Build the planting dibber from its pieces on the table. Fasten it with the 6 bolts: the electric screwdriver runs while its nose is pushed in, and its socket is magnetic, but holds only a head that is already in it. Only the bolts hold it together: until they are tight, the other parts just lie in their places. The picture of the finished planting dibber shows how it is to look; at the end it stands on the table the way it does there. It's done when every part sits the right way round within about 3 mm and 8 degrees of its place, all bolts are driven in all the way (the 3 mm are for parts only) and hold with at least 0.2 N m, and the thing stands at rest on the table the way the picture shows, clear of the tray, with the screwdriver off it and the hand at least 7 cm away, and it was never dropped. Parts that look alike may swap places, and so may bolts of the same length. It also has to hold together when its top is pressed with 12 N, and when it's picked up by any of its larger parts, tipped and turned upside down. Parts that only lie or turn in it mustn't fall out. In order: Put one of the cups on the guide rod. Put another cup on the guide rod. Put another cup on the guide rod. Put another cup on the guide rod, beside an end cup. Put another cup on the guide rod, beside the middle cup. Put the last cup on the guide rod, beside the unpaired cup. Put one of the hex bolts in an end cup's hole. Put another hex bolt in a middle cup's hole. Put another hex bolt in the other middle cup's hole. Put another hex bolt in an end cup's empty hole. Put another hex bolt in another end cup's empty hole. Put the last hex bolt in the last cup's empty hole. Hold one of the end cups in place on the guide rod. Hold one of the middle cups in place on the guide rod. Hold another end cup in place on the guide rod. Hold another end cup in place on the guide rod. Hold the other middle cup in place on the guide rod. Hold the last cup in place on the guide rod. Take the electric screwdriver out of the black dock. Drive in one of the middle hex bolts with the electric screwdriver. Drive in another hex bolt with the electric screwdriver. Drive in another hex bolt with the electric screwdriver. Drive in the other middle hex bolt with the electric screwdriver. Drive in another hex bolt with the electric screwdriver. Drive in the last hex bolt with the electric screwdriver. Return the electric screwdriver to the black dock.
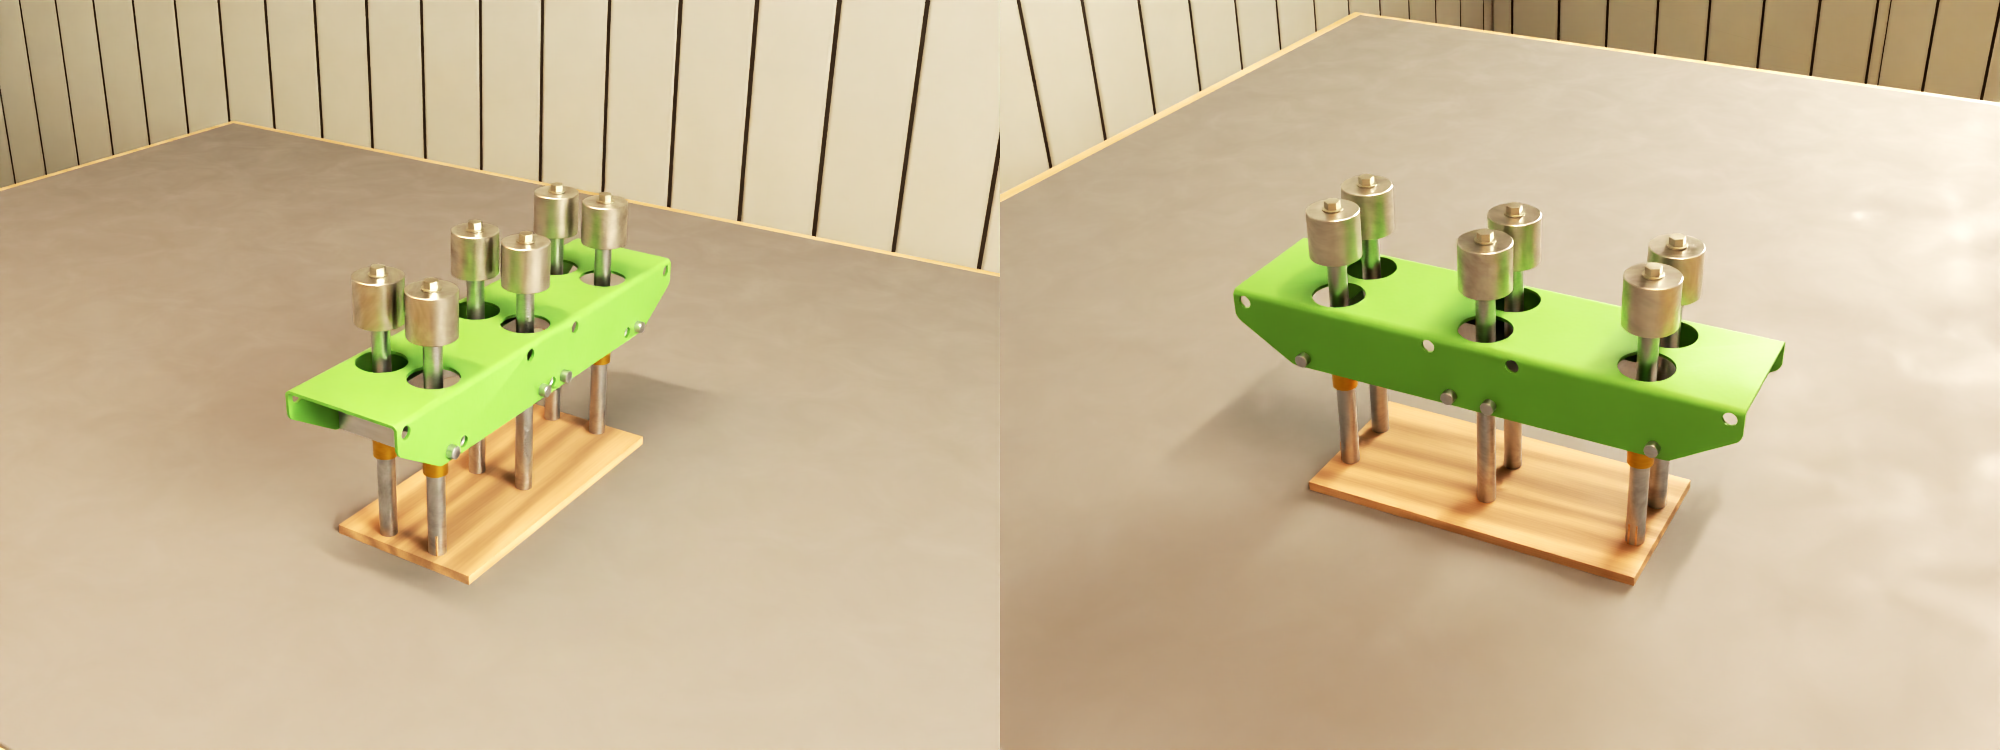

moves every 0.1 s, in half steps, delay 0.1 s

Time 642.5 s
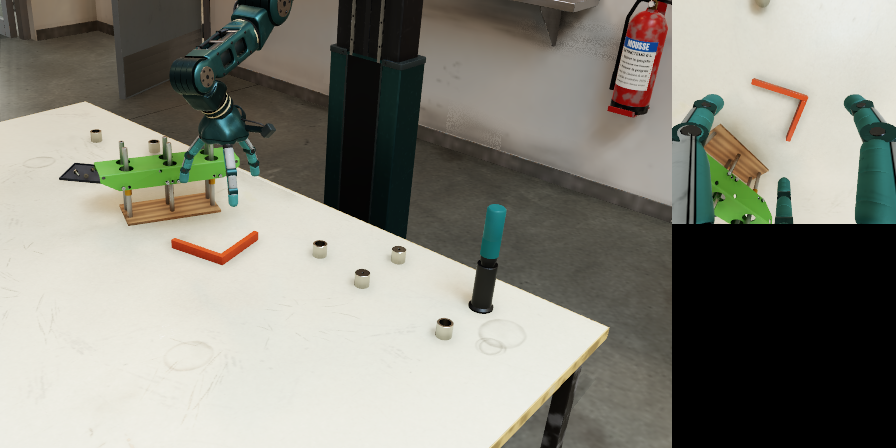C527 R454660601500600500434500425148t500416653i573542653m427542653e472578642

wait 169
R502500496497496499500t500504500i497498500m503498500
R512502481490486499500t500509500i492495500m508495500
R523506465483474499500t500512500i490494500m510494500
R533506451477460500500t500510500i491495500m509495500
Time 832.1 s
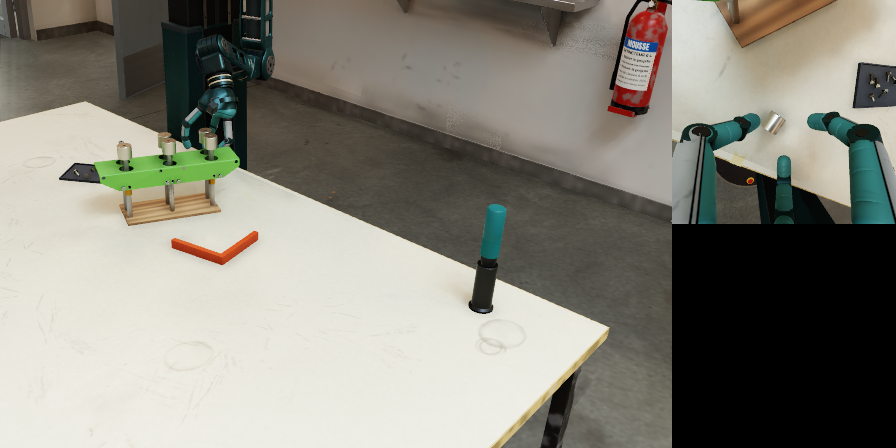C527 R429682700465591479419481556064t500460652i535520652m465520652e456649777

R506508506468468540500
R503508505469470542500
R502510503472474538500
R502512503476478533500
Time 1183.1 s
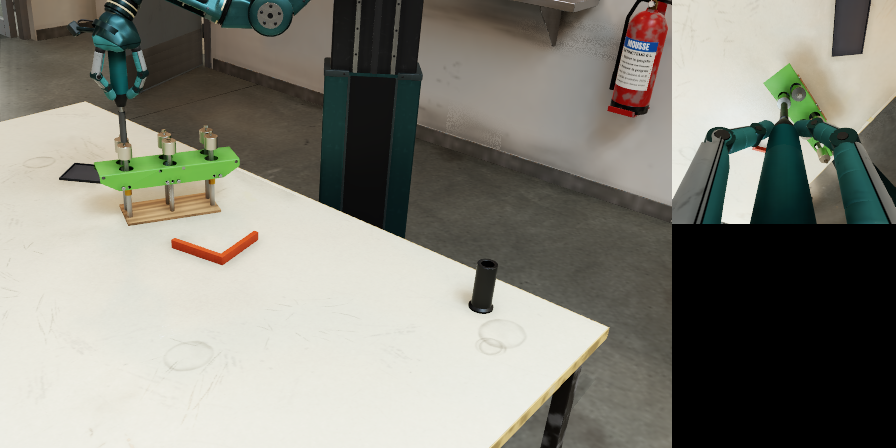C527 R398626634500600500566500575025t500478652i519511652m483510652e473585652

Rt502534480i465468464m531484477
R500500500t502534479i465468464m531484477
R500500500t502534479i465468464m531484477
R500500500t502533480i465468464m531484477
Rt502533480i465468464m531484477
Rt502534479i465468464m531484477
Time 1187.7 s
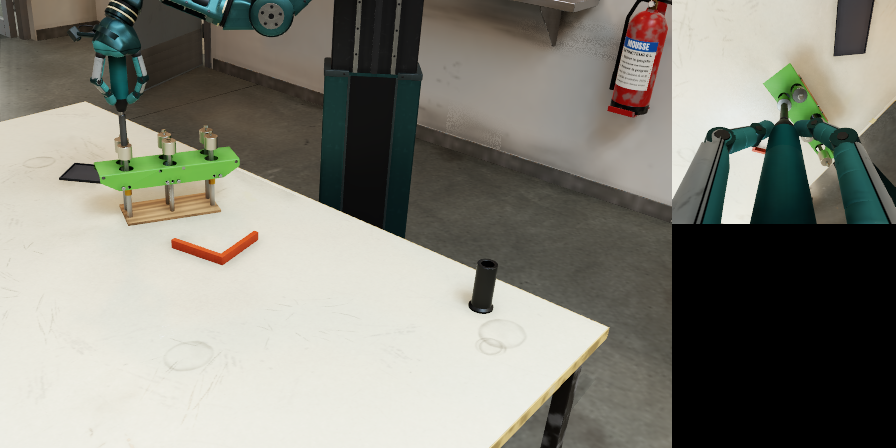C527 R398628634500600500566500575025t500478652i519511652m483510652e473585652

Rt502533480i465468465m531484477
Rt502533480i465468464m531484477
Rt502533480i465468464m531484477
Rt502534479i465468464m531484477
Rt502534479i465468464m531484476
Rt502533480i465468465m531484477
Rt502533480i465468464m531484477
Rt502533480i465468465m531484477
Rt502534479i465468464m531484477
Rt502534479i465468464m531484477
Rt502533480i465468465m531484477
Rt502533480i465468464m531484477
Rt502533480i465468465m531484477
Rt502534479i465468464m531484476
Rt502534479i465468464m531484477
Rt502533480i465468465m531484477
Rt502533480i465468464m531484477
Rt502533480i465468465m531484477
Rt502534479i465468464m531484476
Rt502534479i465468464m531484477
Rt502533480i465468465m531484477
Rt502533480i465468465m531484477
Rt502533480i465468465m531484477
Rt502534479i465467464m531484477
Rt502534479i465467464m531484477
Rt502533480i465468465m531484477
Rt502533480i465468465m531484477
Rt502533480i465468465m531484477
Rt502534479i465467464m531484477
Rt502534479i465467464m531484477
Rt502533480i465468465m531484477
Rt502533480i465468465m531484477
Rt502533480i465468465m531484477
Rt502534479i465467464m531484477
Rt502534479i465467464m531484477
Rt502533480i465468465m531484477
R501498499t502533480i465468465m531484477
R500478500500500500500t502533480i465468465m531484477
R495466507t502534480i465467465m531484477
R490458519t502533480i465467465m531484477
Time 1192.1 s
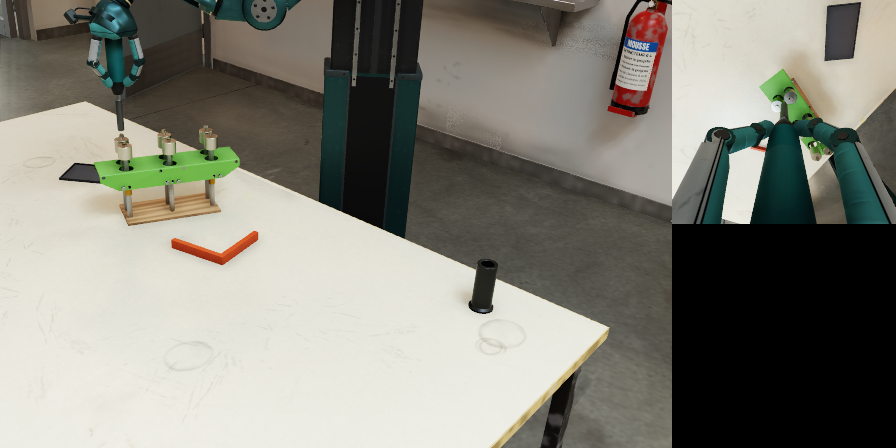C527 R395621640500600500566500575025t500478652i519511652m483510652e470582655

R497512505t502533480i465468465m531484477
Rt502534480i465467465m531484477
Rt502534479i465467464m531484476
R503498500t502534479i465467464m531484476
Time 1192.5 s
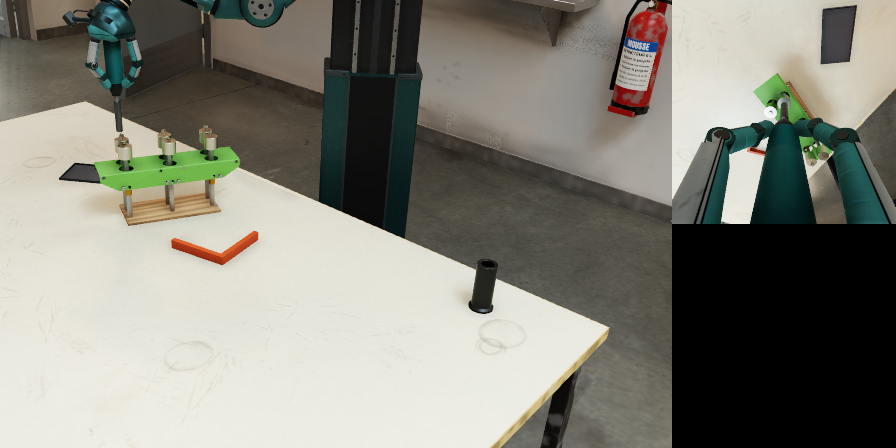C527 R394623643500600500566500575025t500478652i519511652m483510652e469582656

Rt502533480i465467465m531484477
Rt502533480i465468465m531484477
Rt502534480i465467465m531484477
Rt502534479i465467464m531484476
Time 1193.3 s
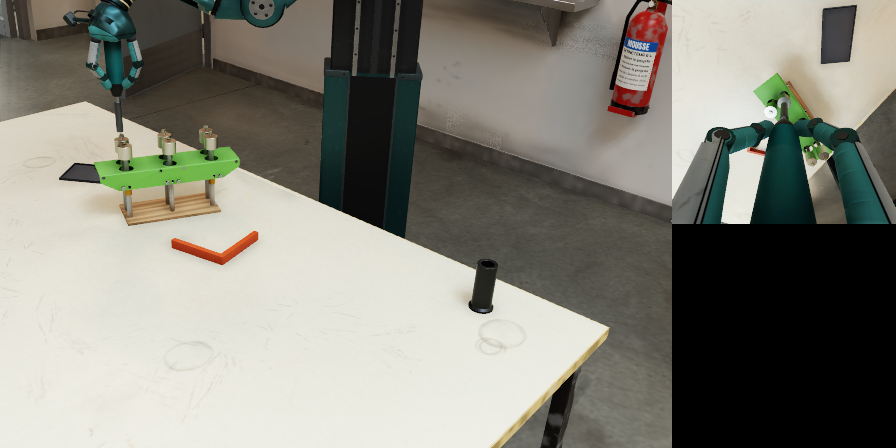C527 R394623643500600500566500575025t500478652i519511652m483510652e470582656

Rt502534479i465467464m531484476
Rt502534479i465467464m531484476
Rt502533480i465467465m531484477
R503498500t502533480i465467465m531484477
R504500499t502534480i465467465m531484477
R506504500t502534479i465467464m531484476
R503504500t502534479i465467464m531484476
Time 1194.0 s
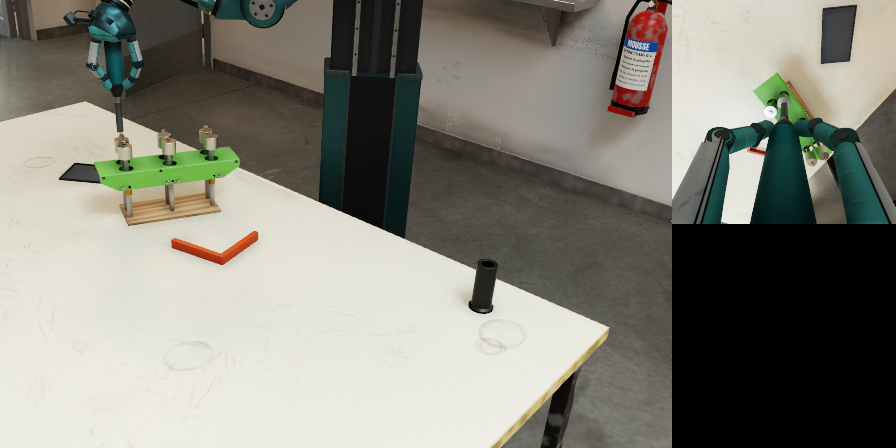C527 R394623643500600500566500575025t500478652i519511652m483510652e470582656

Rt502533480i465467465m531484477
R500500500t502533480i465467465m531484477
Rt502534480i465467465m531484477
R503502500t502534479i465467464m531484476
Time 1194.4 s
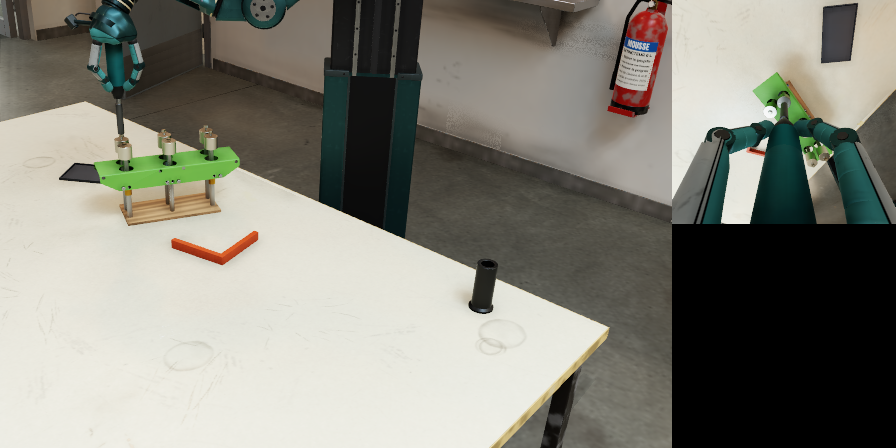C527 R394624643500600500566500575025t500478652i519511652m483510652e470582656

Rt502534479i465467464m531484476
R500500500t502534479i465467464m531484476
R497500500t502533480i465467465m531484477
Rt502533480i465468465m531484477
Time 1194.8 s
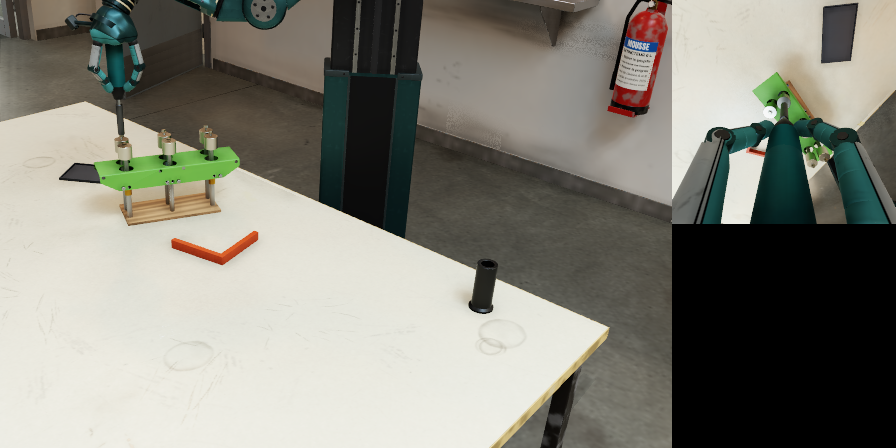C527 R394625643500600500566500575025t500478652i519511652m483510652e470582656

R499502499t502534479i465468464m531484476
R499502499t502534479i465467465m531484477
R499504499t502534479i465468465m531484477
R499506499t502534479i465468464m531484476
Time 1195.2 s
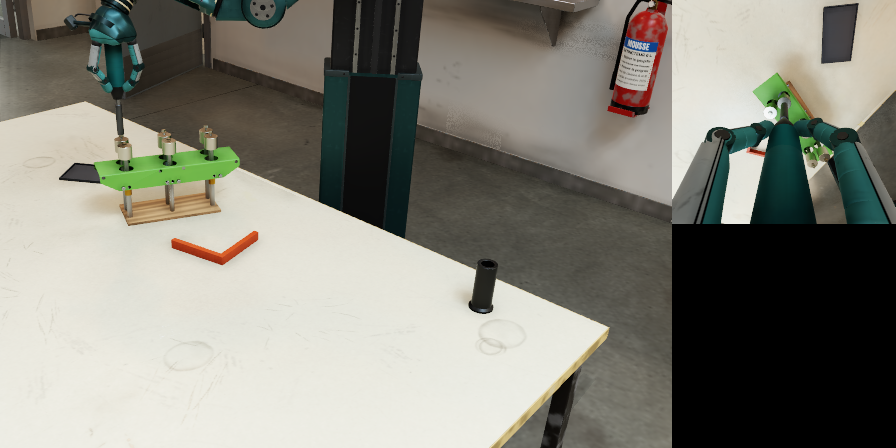C527 R394625643500600500566500575025t500478652i519511652m483510652e470582656

R500506500t502534479i465468464m531484476
R500508500t502534479i465468464m531484476
Rt502534480i465468465m531485477
R500508500t502534479i465468464m531485476
R500508500t502534479i465468464m531485476
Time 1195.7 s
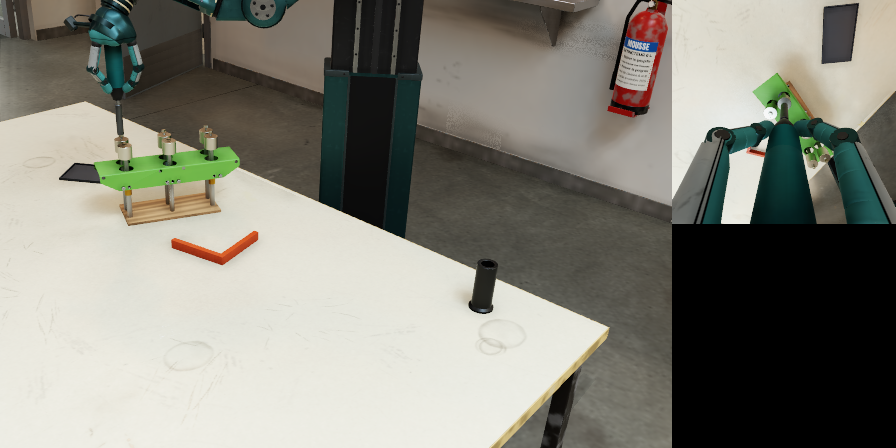C527 R394625642500600500566500575025t500478652i519511652m483510652e470582656

Rt502534479i465468464m531485476
R501506499t502534479i465467465m531485477
R501504499t502534479i465468465m531484477
Rt502534480i465468465m531485477
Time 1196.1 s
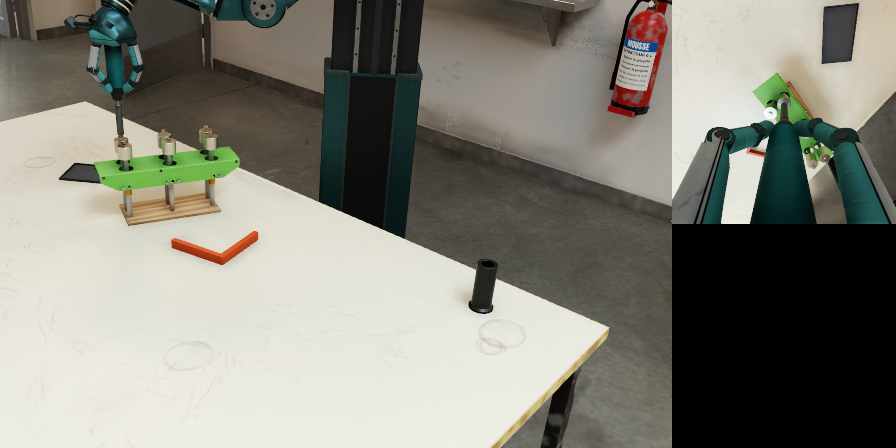C527 R394625642500600500566500575025t500478652i519511652m483510651e470582656

R500500500t502533480i465467464m531485477
Rt502534479i465468464m531485476
Rt502534479i465468464m531485476
Rt502534480i465468465m531485477
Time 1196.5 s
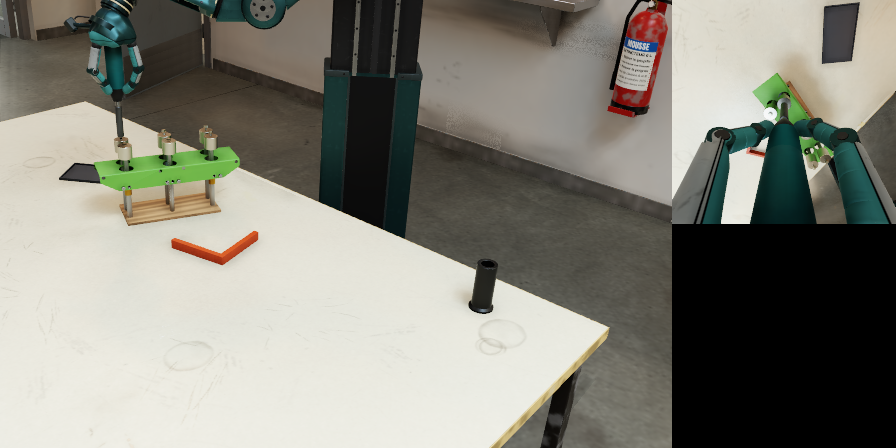C527 R394626642500600500566500575025t500478652i519511652m483510652e470582656

Rt502533480i465467465m531485477
R500502500t502533480i465467465m531485477
R501504501t502534479i465467464m531485477
R501506501t502534479i465468465m531485477
R500508500t502534480i465468465m531485477
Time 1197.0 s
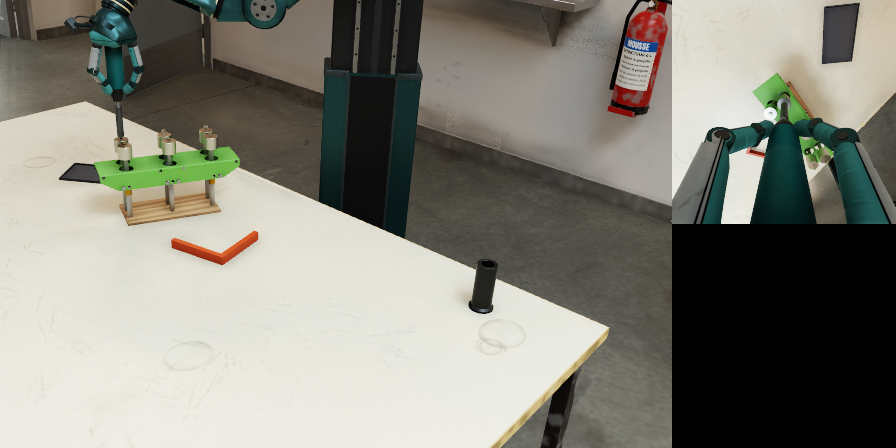C527 R394626643500600500566500575025t500478652i519511652m483510652e470582656

R500508500t502533480i465468465m531485477
R500508500t502534480i465468465m531485477
Rt502534479i465467464m531485477
Rt502534479i465467464m531485477
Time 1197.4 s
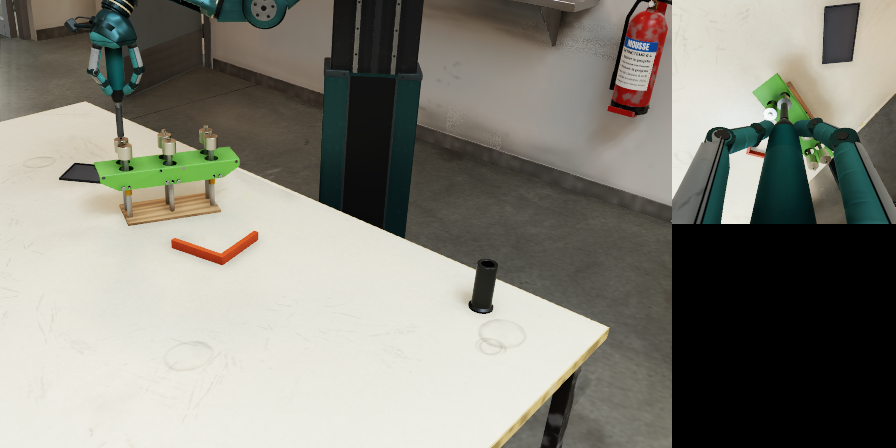C527 R394626642500600500566500575025t500478652i519511652m483510652e470582656

Rt502534480i465468465m531485477
R500508500t502533480i465468465m531485477
Rt502533480i465468465m531485477
R500508500t502534479i465467464m531485477
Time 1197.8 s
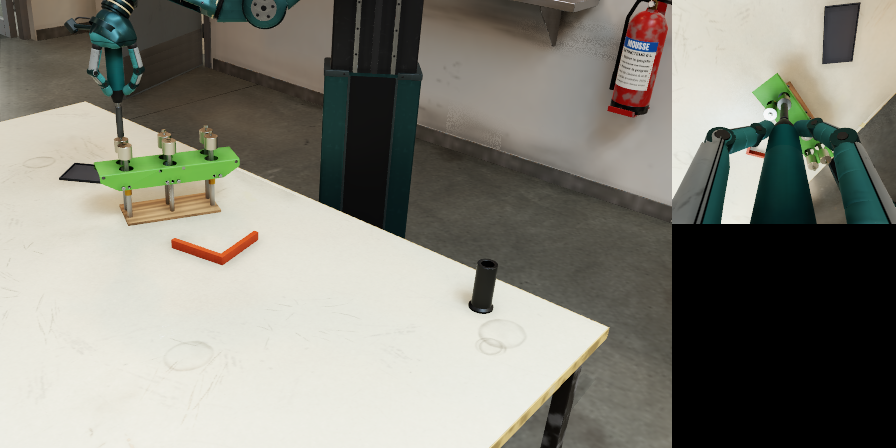C527 R394627642500600500566500575025t500478652i519511652m483510652e470582656

Rt502534479i465467464m531485477
R500508500t502534479i465468464m531485477
Rt502533480i465468465m531485477
Rt502533480i465468465m531485477
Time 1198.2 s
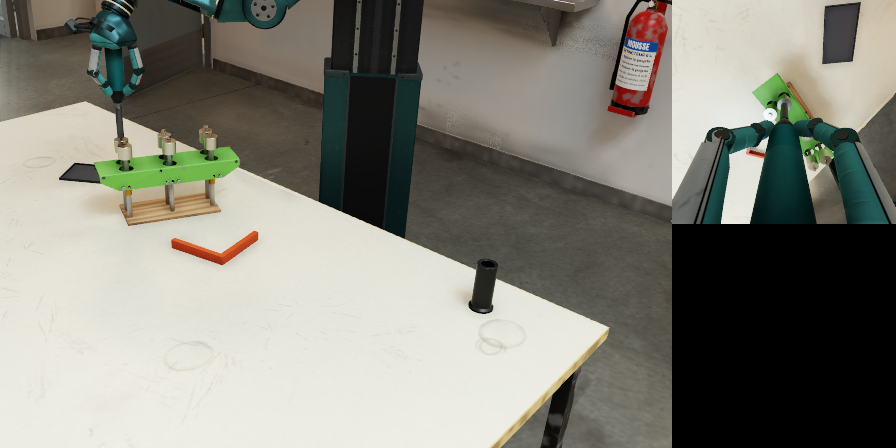C527 R394627642500600500566500575025t500478652i519511652m483510652e470582656

R500508500t502534479i465468464m531485476
Rt502534479i465467464m531485477
R500508500t502534479i465467464m531485477
Rt502533480i465468465m531485477
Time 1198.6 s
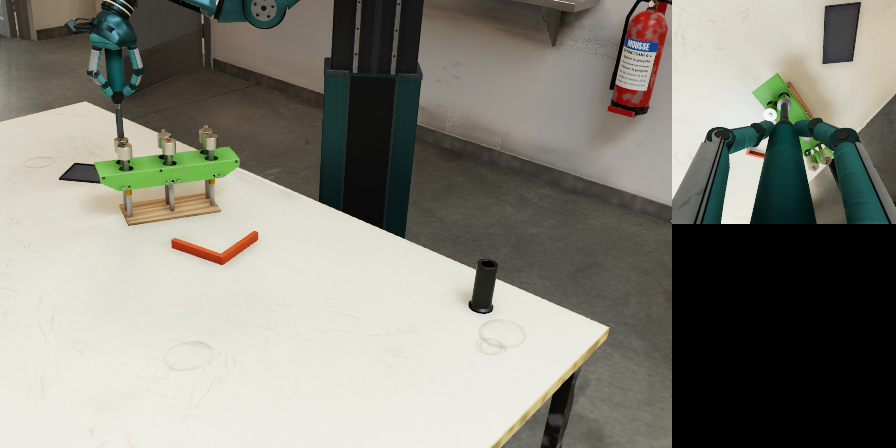C527 R394627642500600500566500575025t500478652i519511652m483510652e470582656

R500508500t502533480i465468465m531485477
Rt502534479i465468465m531485477
R500508500t502534479i465467464m531485477
R500508500t502534479i465467464m531485477
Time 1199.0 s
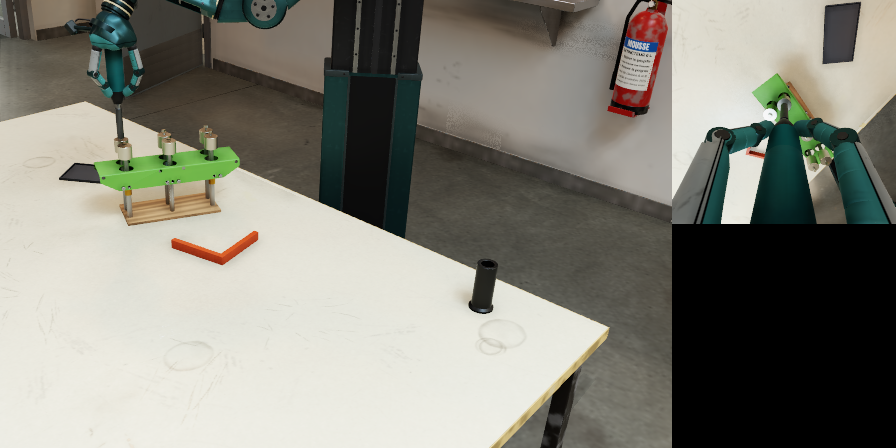C527 R394627642500600500566500575025t500478652i519511652m483510652e470582656

R500510500t502534480i465468465m531485477
Rt502533480i465468465m531485477
Rt502534479i465468464m531485476
Rt502534479i465467464m531485477
